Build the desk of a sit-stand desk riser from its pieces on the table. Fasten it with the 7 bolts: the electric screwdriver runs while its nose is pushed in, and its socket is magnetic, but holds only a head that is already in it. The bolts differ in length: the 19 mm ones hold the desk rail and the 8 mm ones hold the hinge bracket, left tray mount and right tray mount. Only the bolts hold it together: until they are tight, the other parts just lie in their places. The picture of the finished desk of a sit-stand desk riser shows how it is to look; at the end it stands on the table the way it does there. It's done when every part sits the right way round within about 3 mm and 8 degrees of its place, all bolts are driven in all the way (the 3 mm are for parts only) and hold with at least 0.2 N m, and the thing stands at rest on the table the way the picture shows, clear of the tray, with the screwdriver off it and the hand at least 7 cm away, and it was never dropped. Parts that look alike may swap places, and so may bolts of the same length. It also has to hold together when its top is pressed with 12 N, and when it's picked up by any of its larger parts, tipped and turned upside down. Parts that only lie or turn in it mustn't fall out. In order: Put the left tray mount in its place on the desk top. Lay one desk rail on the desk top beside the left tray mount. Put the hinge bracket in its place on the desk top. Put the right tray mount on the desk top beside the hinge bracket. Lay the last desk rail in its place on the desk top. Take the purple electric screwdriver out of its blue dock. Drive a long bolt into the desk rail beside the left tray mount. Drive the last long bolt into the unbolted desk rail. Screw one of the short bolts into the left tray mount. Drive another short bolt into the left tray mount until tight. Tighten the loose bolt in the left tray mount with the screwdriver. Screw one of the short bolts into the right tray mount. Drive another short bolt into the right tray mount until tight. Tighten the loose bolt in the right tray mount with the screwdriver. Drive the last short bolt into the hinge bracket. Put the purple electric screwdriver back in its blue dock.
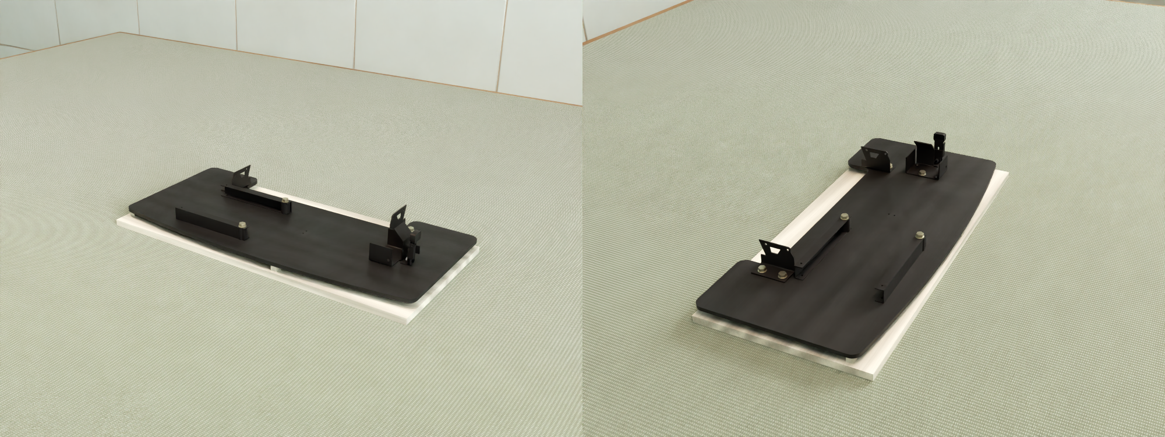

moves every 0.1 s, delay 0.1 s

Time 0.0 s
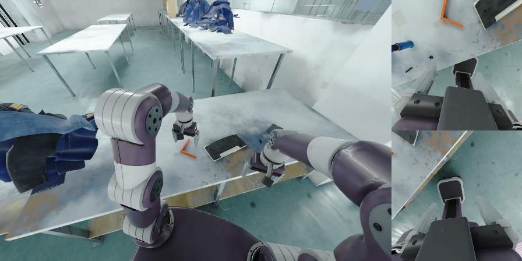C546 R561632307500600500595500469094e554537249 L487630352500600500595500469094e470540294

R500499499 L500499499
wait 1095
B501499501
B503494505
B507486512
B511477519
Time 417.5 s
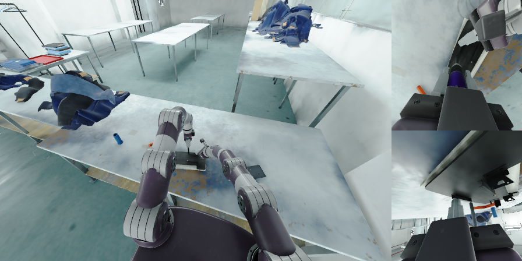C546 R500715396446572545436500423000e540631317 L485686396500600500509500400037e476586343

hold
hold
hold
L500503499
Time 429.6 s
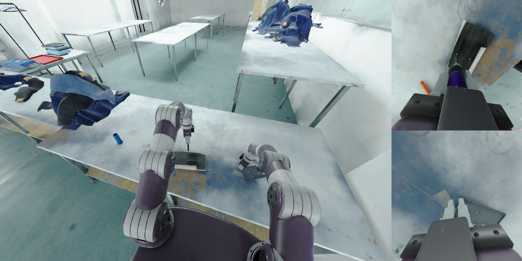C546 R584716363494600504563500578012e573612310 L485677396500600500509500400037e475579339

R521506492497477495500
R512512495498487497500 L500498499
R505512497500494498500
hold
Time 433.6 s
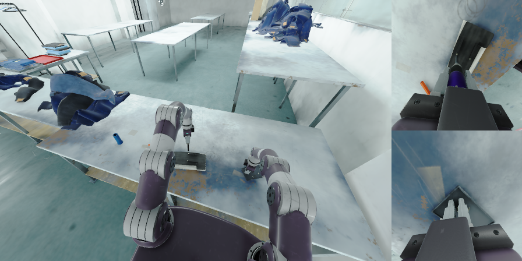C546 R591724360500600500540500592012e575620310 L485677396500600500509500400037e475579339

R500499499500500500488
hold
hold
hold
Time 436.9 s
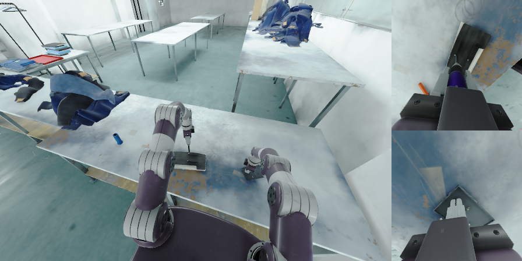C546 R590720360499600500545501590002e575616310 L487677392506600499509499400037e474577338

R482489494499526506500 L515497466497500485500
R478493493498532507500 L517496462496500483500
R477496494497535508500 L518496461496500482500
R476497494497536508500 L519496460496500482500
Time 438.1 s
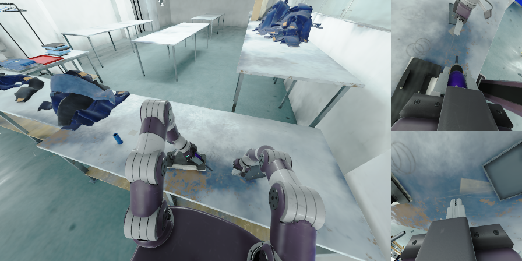C546 R561715353469595502588530463002e569606309 L507676353563577488503482402037e468569331

R476496493488534509500
R477495493488532509500
R476495494487532509500
R477496494486532509500
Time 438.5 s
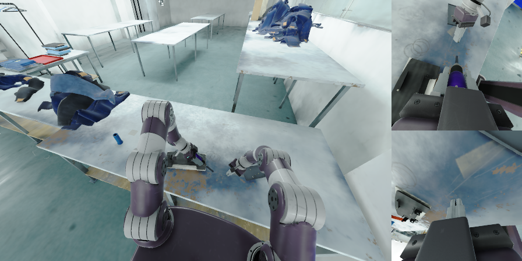C546 R551714351458591503555528421002e567605309 L508677353563577487503482402037e468569332

R477496494484532509500
R477496494484531509500
R477496494484530509500
R478496493484527509500
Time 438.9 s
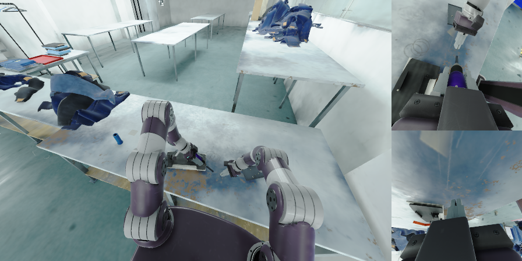C546 R541713348448585504510510401002e565604310 L508677353563577487503482402037e468569331

R480495494486523507500
R484493497490515505500
R489492499495507503500
R494494500
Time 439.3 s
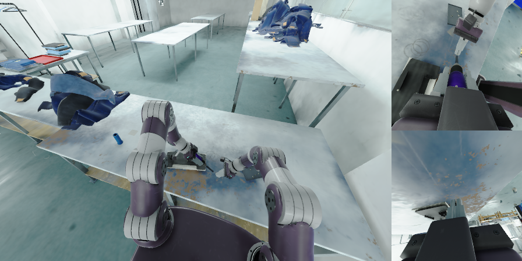C546 R534710347443582504486495401002e563603310 L508677353563577487503482402037e468569332

hold
R500499499500500500500
hold
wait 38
R500497499
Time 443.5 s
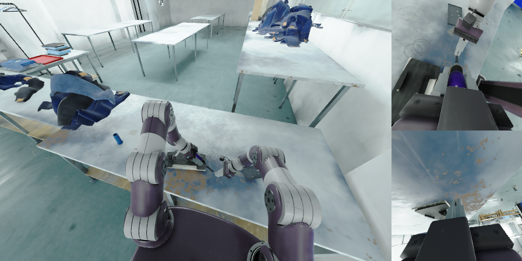C546 R534710347443582504486494401002e563603310 L508677353563577487503482402037e468569332

R497493500
R494489501
R493489500
R494490500
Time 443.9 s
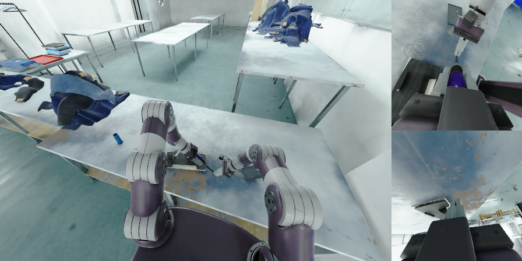C546 R532706348443582504485494401002e561600310 L508677353563577487503482402037e468569332

R496492500
R497495500
R498497499
R498497499
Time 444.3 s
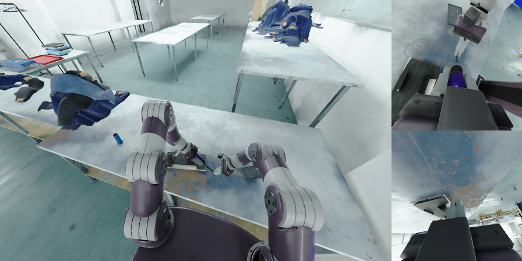C546 R530704348443582504485494401002e560598310 L508677353563577487503482402037e468569332

R498496499
R498495500
R498495500
R497495500
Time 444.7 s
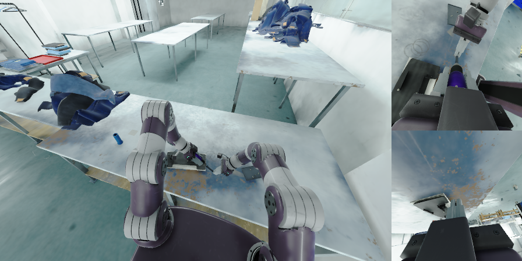C546 R530704348443582504485494401002e560597310 L507676353563577487502482402037e468569331

hold
hold
hold
hold
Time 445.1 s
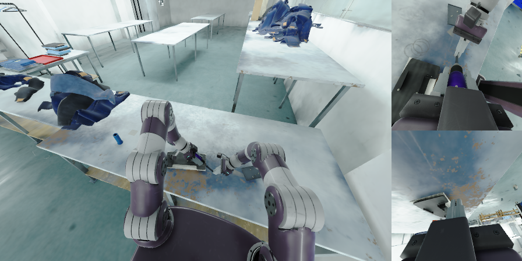C546 R529703348443582504485494401002e559597309 L507676353563577487502482402037e468569331

hold
hold
R500499499
R501500499
R501500499
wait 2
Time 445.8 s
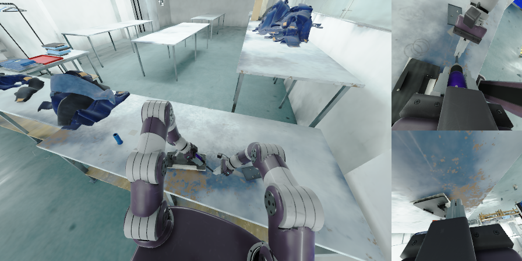C546 R530704348443582504486494401002e560598310 L508677353563577487503482402037e468569332

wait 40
R500499499500500500515
R500499499500500500507
hold
hold
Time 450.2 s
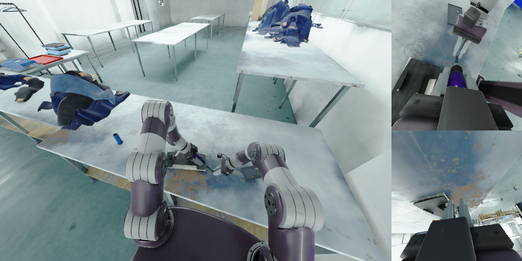C546 R530704349443582504486494401008e560598310 L508677353563577487503482402037e468569332

R501499498 L500498499
R507499498501499500500 L497495502500500501500
R515499498502497499500 L494492505501500504500
R526501501507489496500 L495494509502501509500
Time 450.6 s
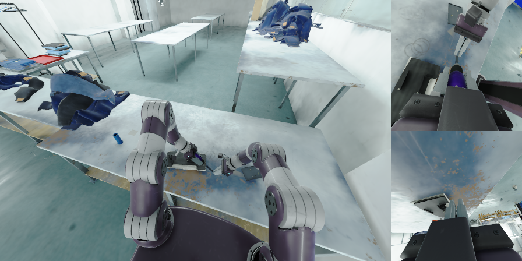C546 R533704348443582504487496401008e562597309 L506675354561578488503482402037e468568331

R533504505512480492506 L498498513503501514500
R538507508515474490500 L499500517503500516500
R539508509516471488500 L500501518504500517500
R540508509515469488500 L499501519504500518500
